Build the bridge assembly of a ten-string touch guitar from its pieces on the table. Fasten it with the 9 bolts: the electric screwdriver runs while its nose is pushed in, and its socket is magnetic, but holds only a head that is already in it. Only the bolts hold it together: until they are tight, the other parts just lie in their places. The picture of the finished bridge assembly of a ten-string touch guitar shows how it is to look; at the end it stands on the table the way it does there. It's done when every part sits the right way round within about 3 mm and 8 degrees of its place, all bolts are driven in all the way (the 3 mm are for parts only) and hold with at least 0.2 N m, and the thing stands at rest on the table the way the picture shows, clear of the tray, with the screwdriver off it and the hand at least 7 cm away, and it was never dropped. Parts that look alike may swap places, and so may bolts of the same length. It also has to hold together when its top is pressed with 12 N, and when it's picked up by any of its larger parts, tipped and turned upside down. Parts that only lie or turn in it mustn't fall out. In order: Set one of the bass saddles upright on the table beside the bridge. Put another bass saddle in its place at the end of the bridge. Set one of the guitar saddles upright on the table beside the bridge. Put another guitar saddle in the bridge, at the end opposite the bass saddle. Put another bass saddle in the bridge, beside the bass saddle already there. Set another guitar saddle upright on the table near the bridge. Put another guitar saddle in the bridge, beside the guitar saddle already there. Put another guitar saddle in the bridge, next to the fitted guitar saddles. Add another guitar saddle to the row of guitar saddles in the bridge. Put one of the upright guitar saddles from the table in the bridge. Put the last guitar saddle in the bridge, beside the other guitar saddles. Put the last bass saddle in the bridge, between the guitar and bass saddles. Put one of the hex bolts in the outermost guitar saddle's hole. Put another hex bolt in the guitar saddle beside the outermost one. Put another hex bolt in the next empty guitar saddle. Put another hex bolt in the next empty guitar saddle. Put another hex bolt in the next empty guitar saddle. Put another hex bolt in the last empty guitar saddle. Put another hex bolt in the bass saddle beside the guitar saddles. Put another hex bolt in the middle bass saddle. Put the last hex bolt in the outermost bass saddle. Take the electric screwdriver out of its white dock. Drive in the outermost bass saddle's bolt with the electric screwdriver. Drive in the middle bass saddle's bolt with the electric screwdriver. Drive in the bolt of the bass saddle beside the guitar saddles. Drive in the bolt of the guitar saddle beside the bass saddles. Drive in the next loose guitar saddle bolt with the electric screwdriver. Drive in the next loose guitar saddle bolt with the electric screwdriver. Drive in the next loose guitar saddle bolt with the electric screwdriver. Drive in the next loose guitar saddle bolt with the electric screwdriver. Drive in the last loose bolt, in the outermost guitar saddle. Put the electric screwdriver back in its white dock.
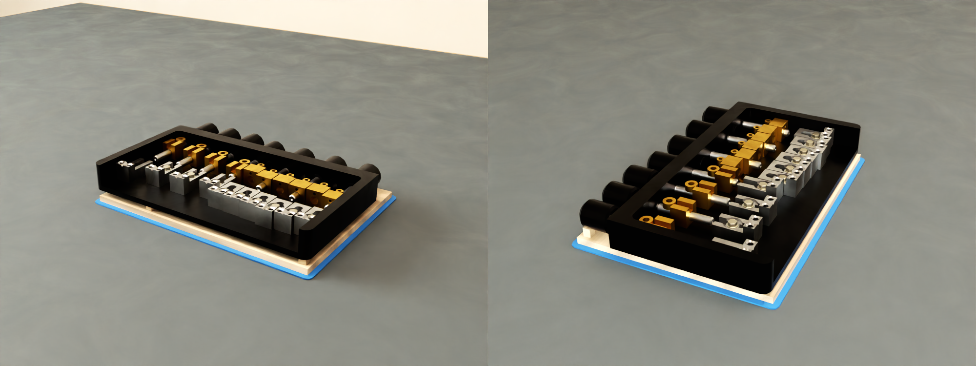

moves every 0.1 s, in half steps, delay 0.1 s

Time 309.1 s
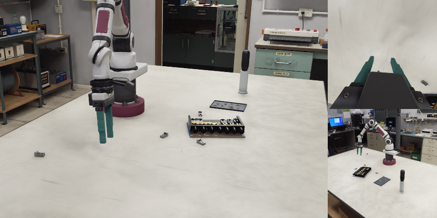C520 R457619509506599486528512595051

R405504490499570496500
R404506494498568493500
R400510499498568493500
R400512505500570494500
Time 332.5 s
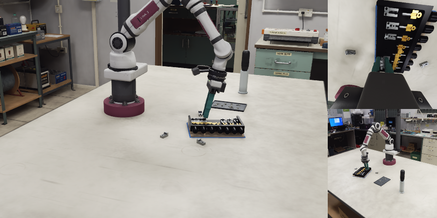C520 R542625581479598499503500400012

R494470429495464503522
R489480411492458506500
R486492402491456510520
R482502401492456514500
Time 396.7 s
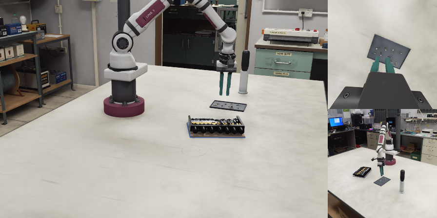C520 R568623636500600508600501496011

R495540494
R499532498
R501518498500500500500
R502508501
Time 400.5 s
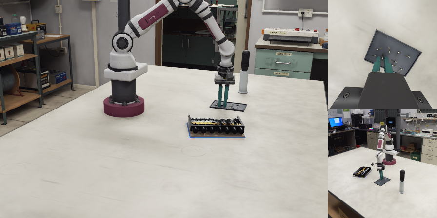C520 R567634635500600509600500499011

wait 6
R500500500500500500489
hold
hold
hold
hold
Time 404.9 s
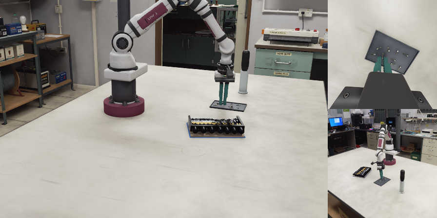C520 R567630635500600509600500498006

R499444468511554497500
R497458461513564498500
R496470459515566498500
R496474459517566499500
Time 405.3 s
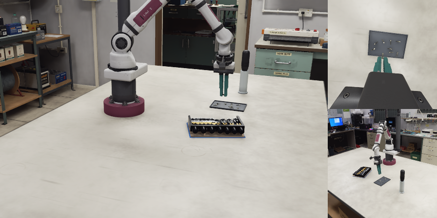C520 R566619629508598516592499461006

R494480458519566499500
R492484458520566502500
R491486460520566502500
R489488461520564502500
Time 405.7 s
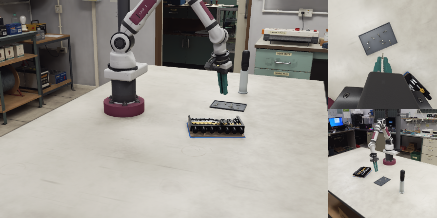C520 R565614620518595524563507422006

R489490459523564501500
R487492459525564501500
R487492461526562504500
R487494461528562504500
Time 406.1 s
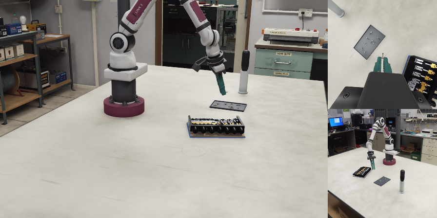C520 R563612611531591528519523405006

R487496461529562502500
R484498462530560503500
R482498461532560504500
R481498461534560504500
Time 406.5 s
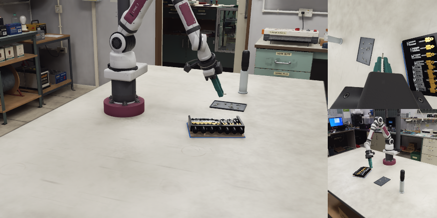C520 R559611602543585531475544414006

R480498463535558502500
R480498463535558502500
R477500464539556503500
R477500464541554502500
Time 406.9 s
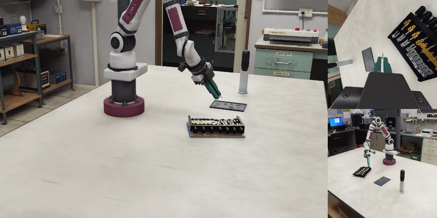C520 R555610594555577531443563447006

R477502464541554502500
R477502466541554502500
R477502466544552501500
R474502467546550499500
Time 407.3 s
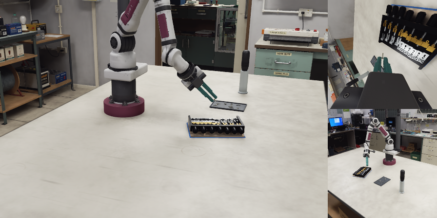C520 R550610586567568529430571495006

R474502467546550499500
R474502467548548500500
R474502467551546499500
R474504469551546497500
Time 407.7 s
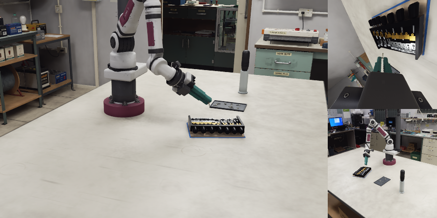C520 R544611579577558525438564545006

R473508471552544495500
R473510473552542493500
R475510474552540493500
R478512475550536494500
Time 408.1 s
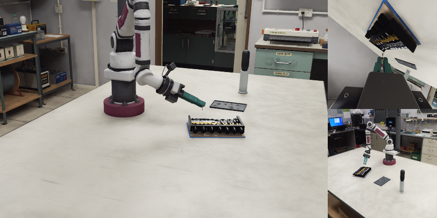C520 R538612573587546518461540583006

R481514480543528494500
R484516485537524495500
R487520488529518494500
R492522491520512496500
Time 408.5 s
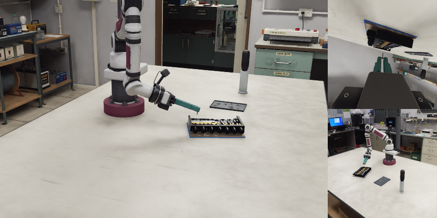C520 R534615569592537512483509598006

R495516496511506499500
hold
hold
R500500500500500500500
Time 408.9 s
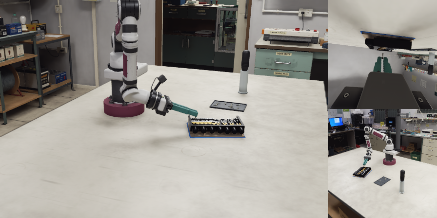C520 R533618568593534510489500599006

hold
hold
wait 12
R501506511
R499522537
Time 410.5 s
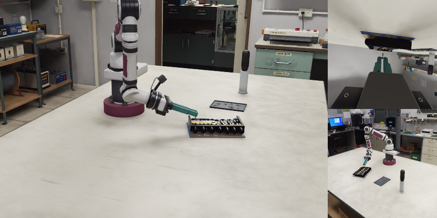C520 R533618568593534510489500599006

R494534563
R492530560
R496516534
hold
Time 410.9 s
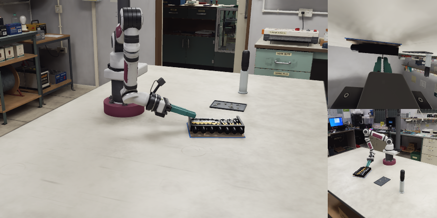C520 R532624578594534509490500599006

hold
hold
hold
hold
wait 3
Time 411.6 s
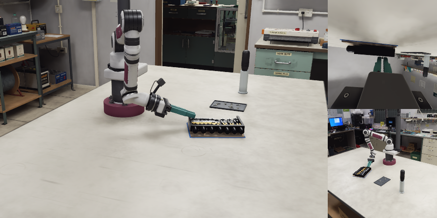C520 R532624579594534510489500599006

hold
hold
R500500500501500502500
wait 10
R500502500
R500506500
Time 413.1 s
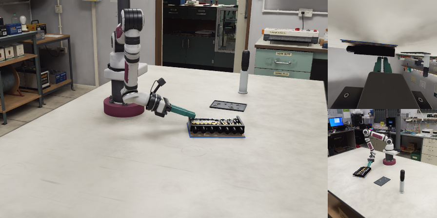C520 R532624579593535510489499599006

R500508500
R500506500
hold
hold
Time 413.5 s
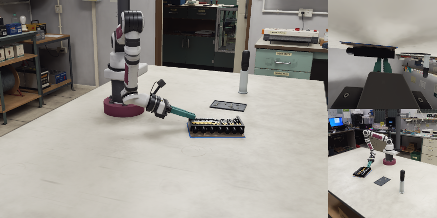C520 R532626579593535510489499599006

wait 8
R500500500501500504500
R500500500502500507500
hold
hold
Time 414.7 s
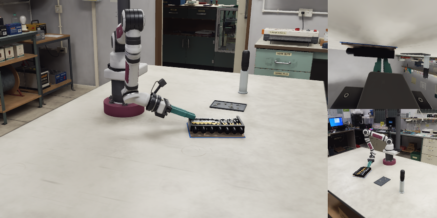C520 R532626579592537511489498599006

hold
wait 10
R500500500500500500514
R500500500500500500504
hold
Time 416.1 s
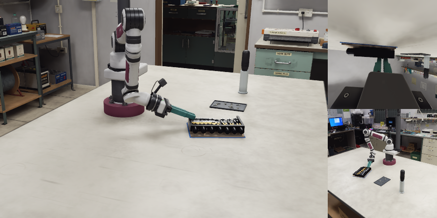C520 R532626579592538511489498599009

hold
hold
hold
R500496500
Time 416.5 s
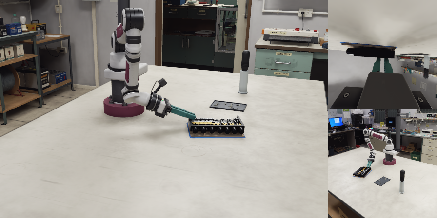C520 R532626579592538511489498599010

R496482501496498501500
R495472503489494501500
R505470510474484505500
R516476515457472506500
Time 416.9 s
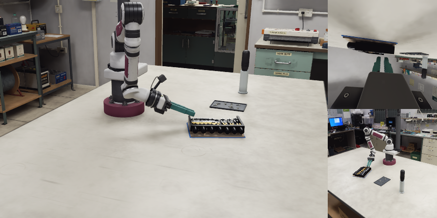C520 R531622580591539511486504599010

R521480519448464507500
R523484520446462507500
R527488521444458506500
R529490521446456505500
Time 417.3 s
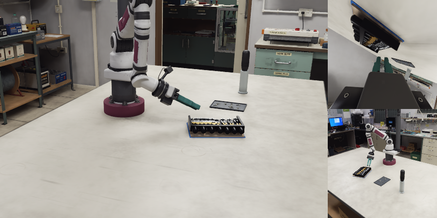C520 R536618584585550517460539583010

R528492523449456503500
R528496523449454501500
R528498525449452501500
R528496525451452502500
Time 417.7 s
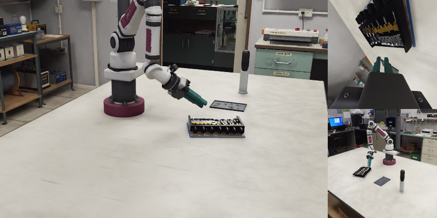C520 R542617588576560523437563544010

R528496525452450500500
R526498525454448499500
R526498525456448499500
R525498526456446499500
